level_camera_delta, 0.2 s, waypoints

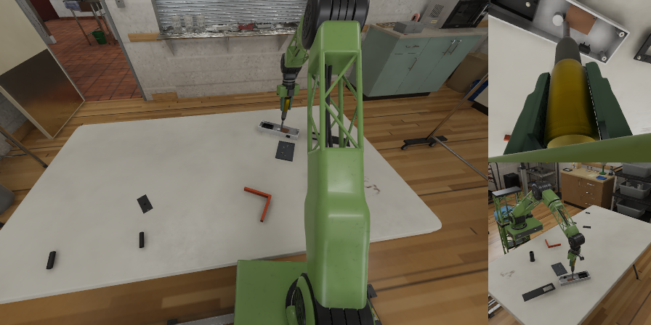R 237 580 930, 3 99 -14, 96 1 28, 35. Base. Head 2 48. Camera 746, 0 74 67, 100 0 0

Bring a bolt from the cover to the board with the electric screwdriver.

R501503500500500499490 B500500500
